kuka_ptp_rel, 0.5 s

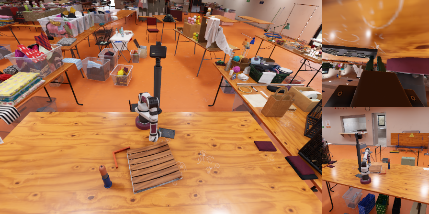R joints -58 56 122 8 67 -17, -10 157 17, -70 -43 -57, 52 -86 0, 10. Camera 667 728 979, -61 -50 -62, -66 75 5

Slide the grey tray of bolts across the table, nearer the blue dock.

PTP_REL {A1 0.01, A2 -0.11, A3 -0.29, A4 -0.59, A5 0.25, A6 0.31}
GRIP(0.0)
